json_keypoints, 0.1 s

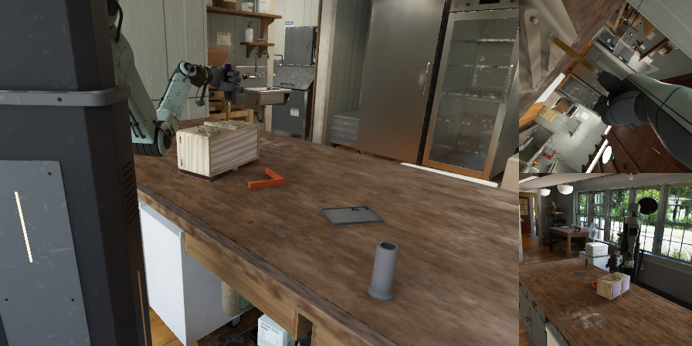R 774 -303 318, 9 -99 -5, 99 9 -6, 0, tips 44 76 123, 27 50 77, 7 48 77, -13 45 71. Base. Camera -622 -312 425, 95 -3 -32, -3 -100 2
{"arm": {"points": [763.3, -183.2, 323.8, 764.3, -303.5, 318.1, 784.2, -301.6, 316.9], "thumb": [44.1, 76.1, 123.4], "index": [27.3, 49.8, 76.9], "middle": [7.5, 48.3, 77.2], "ring": [-13.5, 45.2, 70.6]}, "base": [0.0, 0.0, 0.000]}

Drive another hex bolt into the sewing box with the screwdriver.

{"arm": {"points": [763.4, -183.9, 317.6, 764.2, -304.3, 313.8, 784.0, -302.4, 312.5], "thumb": [43.1, 78.2, 122.0], "index": [27.7, 57.0, 70.1], "middle": [7.7, 51.5, 74.6], "ring": [-13.8, 46.6, 69.4]}}
